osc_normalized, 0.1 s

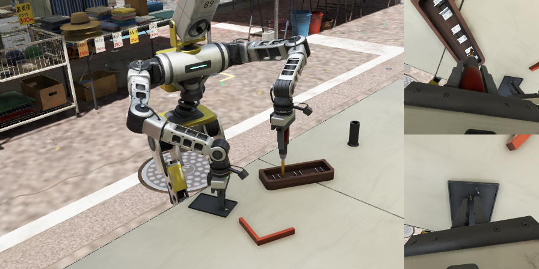R 515 -153 20, 0 0 -100, 75 -66 0, 11. L 514 114 173, 1 1 -100, 49 -87 0, 34. Base. Camera 1668 -807 930, -80 41 -43, 48 87 -6

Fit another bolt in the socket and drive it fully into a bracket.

[0.002, -0.002, -0.010, 0.000, 0.000, 0.000, 0.80, 0.001, 0.000, -0.002, 0.000, 0.000, 0.000, 0.55, 0.000, 0.000, 0.000]
